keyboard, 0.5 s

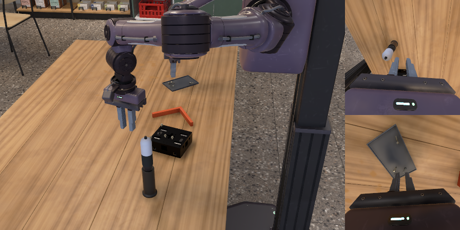R -19 831 1675, -7 100 -7, 12 -6 -99, 14. L -147 643 968, 0 100 0, -90 0 43, 20. Base. Camera 896, -1 53 85, 100 3 0

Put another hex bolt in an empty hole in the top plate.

R> d3 f8 s12 i5 e25 j9
